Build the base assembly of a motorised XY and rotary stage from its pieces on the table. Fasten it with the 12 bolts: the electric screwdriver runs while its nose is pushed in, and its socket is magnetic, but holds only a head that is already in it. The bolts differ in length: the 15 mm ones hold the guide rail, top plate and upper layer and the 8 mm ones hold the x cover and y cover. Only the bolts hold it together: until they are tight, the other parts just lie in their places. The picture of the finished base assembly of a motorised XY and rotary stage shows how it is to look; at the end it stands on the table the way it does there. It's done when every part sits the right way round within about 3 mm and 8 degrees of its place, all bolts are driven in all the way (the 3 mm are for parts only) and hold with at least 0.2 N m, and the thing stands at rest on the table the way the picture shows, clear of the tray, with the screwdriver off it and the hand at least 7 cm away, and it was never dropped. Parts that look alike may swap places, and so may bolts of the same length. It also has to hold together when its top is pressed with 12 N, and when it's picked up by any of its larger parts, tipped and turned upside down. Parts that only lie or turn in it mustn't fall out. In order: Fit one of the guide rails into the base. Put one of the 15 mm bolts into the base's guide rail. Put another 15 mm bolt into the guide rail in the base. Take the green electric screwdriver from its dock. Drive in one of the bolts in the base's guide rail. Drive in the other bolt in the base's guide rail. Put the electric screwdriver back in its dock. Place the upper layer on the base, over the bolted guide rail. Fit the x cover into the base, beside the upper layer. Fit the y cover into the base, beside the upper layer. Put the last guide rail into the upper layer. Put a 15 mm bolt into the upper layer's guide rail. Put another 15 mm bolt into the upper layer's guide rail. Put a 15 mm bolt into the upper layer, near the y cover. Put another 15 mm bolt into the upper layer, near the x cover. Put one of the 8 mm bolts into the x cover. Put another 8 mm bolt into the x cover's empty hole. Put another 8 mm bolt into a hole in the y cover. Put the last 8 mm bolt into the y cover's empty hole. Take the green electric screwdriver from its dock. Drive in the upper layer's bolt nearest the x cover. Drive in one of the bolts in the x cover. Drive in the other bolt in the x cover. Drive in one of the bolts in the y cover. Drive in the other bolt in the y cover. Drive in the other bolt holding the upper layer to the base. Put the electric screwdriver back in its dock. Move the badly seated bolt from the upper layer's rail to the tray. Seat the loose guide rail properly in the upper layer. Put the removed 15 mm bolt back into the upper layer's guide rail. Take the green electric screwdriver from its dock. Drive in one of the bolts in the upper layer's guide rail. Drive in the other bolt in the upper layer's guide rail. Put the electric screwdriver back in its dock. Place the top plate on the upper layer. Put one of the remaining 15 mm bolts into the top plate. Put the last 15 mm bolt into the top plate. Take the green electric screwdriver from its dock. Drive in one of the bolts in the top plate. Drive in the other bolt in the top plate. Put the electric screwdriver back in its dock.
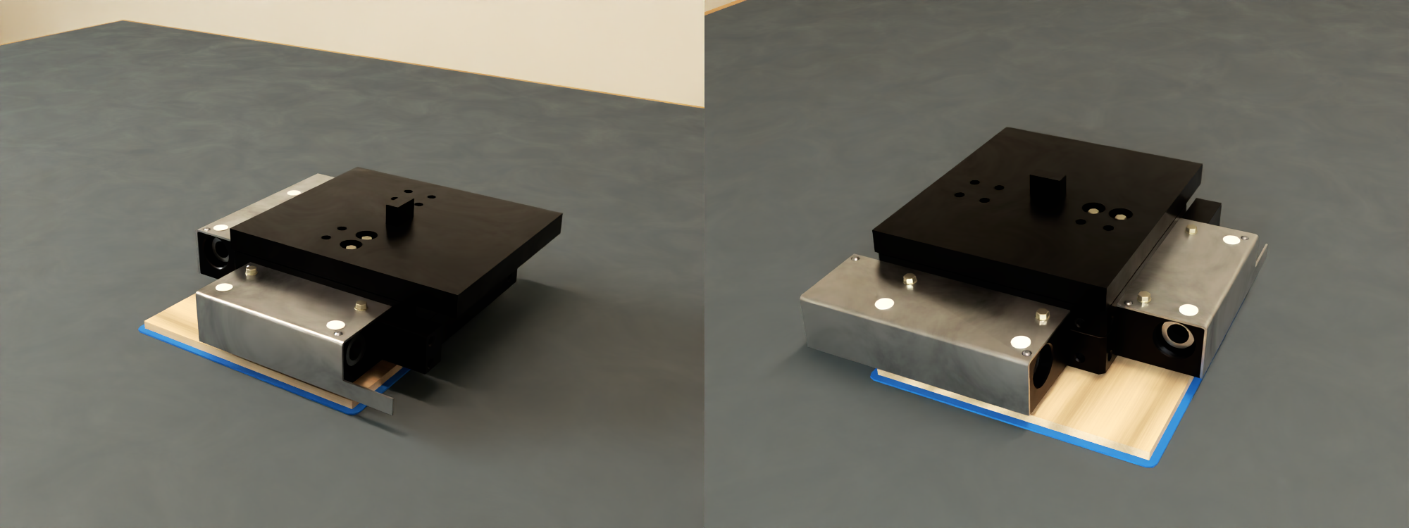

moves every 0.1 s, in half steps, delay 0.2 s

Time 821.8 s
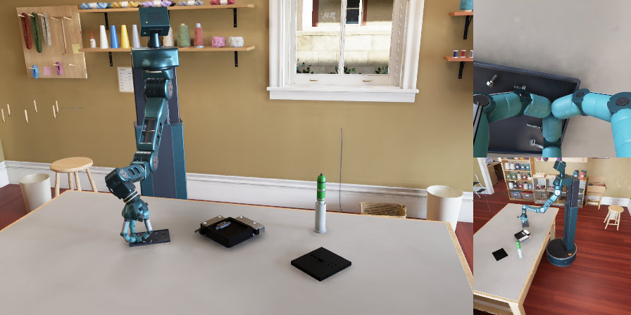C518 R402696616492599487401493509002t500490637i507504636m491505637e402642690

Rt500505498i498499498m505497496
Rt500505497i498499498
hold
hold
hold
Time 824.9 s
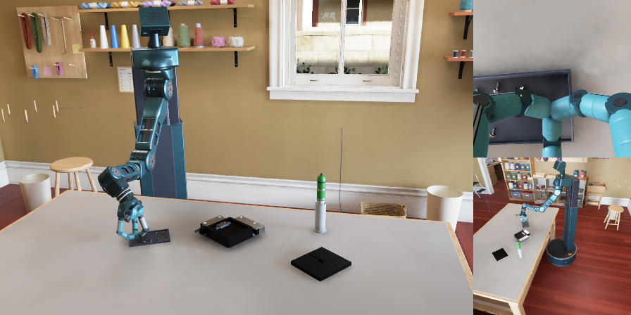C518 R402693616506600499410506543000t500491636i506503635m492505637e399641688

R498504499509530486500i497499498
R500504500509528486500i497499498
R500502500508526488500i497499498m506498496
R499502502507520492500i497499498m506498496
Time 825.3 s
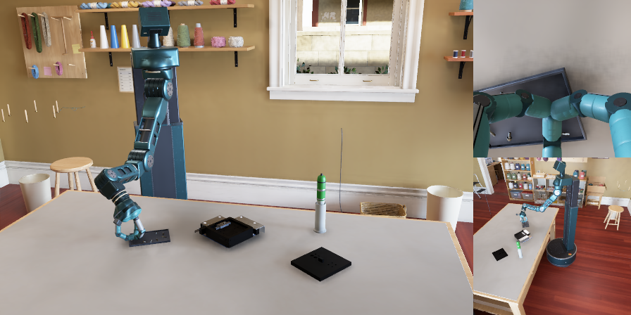C518 R402693616517598504423511563000t500491637i506503635m492505637e397641688

R498502499504514495500i497499498m506498496
R496504499i497499498m506498496
R496508499i497499498m506498496
R496506501i497499498m506498496
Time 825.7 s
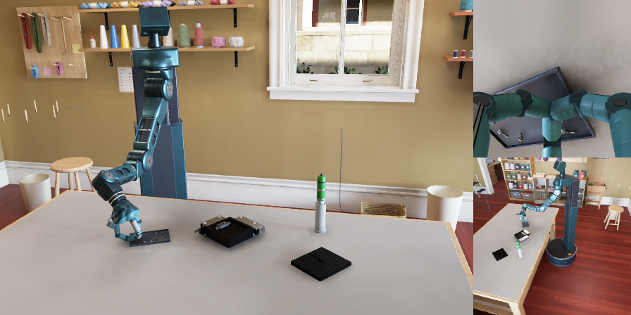C518 R403694616525597506434513574000t500491637i506503635m492505637e396641689

R496502499i497499498m506498496
R494500498i496499498m506498496
R494498498i496499498m506498496
Ri497499498m505498496
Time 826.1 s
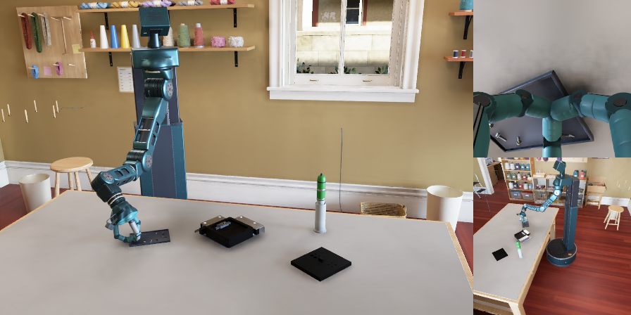C518 R402695616525597505434513574000t500491637i506503635m492505637e396641689

R496496499t500503498i497499498m506498496
R496496501500500506500i497499498m506498496
R496494501498500514500i497499498m506498496
R497496501496500518500i497499497m506498496
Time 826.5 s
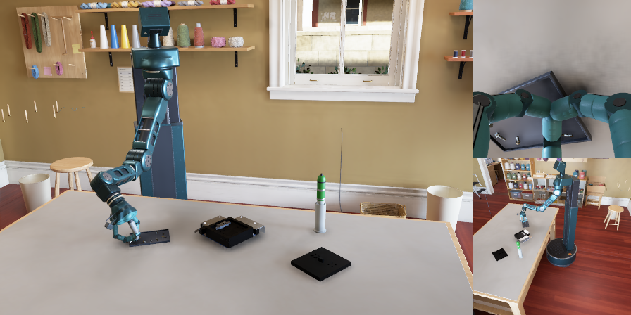C518 R401694616525597505434513574000t500491637i506503635m492505637e396640689

R498498499496500518500i496499497m506498496
R496498499497500516500i496499497m506498496
R496498499497500516500i496499496m506498496
R494498498496500518500i496499496m505498496
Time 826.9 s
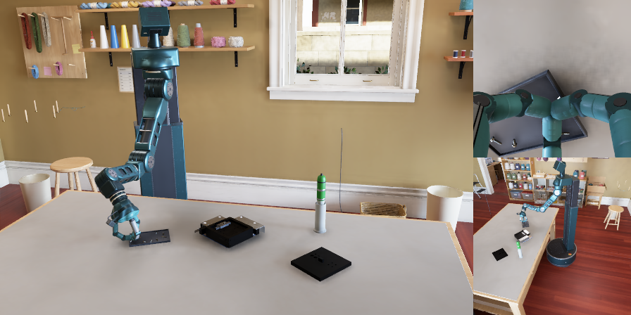C518 R400694616514599503433507574001t500491637i506504636m492505637e398642690

R494498498497500516500t500503498i495498496m505498497
R494500498496500511500i495498496m505499497
R494500498498500506500i495498495m505499497
R496500501i494498495m505499498
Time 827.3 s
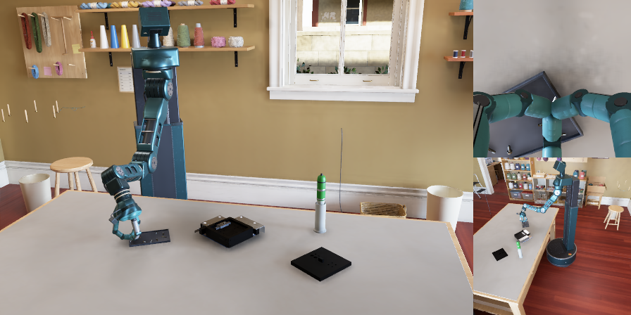C518 R399693615503600501433501574001t500491637i507504636m492504636e401644692

Rt500502499i494498495m504499499
Ri494498494m504499498
Ri494498494m504500498
Ri494498494m504500498
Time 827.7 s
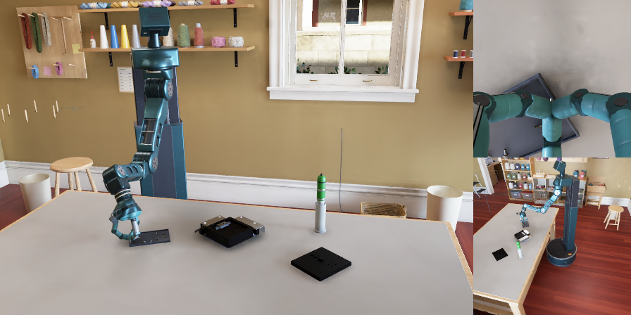C518 R398693615500600500433500574000t500491636i507504637m493504636e401644692

Rt500501499i496498495m503500499
Rt500501500i496498497m503500500
Ri497499497m502500500
Rm502500500
Rm501500500
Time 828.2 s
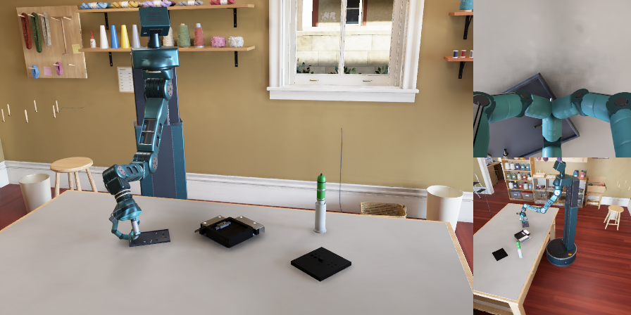C518 R398693615500600500433500574001t500491637i507504637m493504636e401644692

Ri498499498m501500500
Rt500501500i499500499
Rt500499500i501500500m500500501
Rm499501500
Rt500498500i502501500m498501500
hold
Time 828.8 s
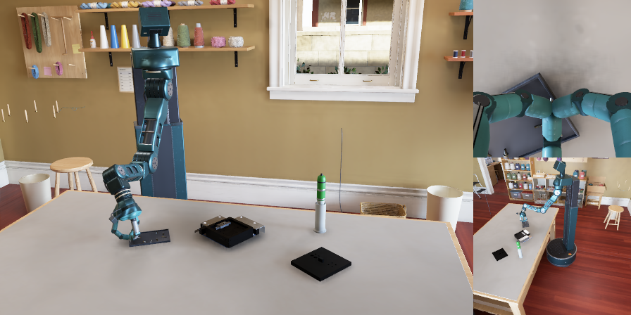C518 R398693615500600500433500574001t500491637i508505637m493504636e401644692

Rt500499500i501500500
Rt500499500i501501500m499501500
hold
hold
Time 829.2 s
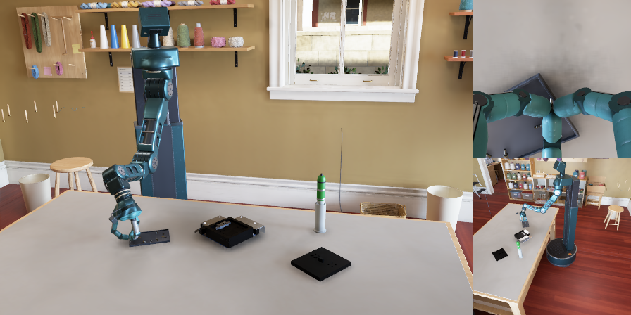C518 R398693615500600500433500574005t500489637i509505637m491505636e401644692

hold
hold
hold
hold
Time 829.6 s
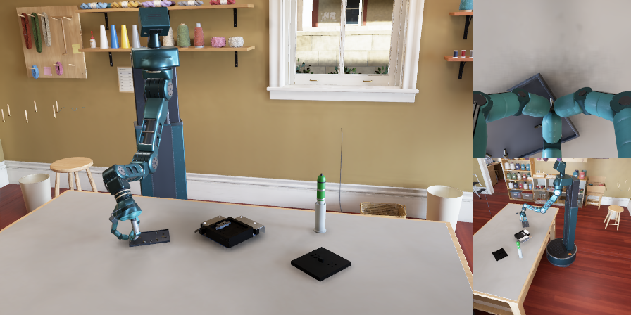C518 R398693615500600500433500574006t500488637i510506637m490506636e401644692

hold
R500502500
R500504500
R500504500
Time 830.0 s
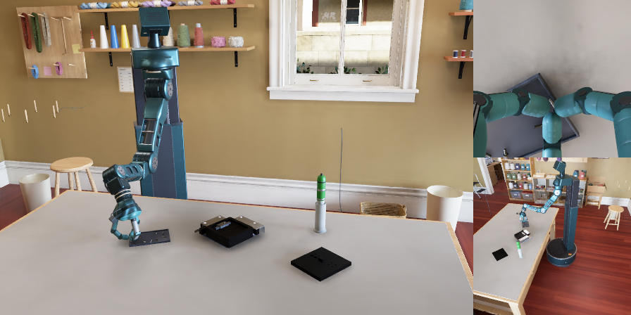C518 R398693615500600500433500574006t500488637i510506637m490506636e401644692

hold
hold
hold
hold
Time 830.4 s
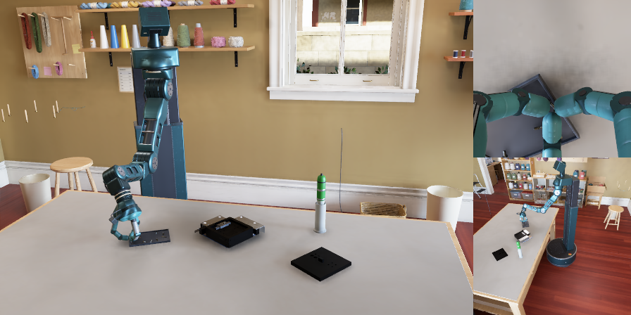C518 R398694615500600500433500574006t500488637i510506637m490506636e401644692

hold
Rt500502500i498499500m501499501
Rt500505500i495497500m504498501
Rt500505500m504498500
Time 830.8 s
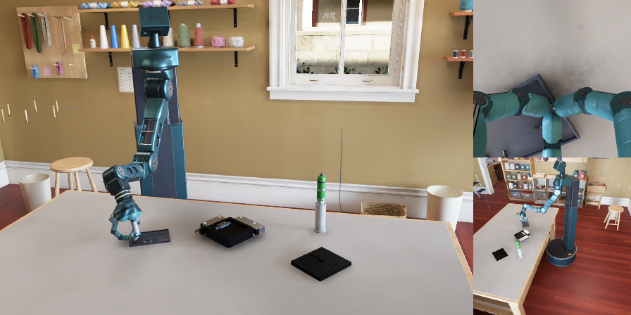C518 R398694615500600500433500574006t500488637i510506637m490506636e401644692

Rt500505499i495497499m505497499
Rt500503498i497498497m504498497
Rt500505496i493496495m507496495
Rt500506496i493496494m507496494
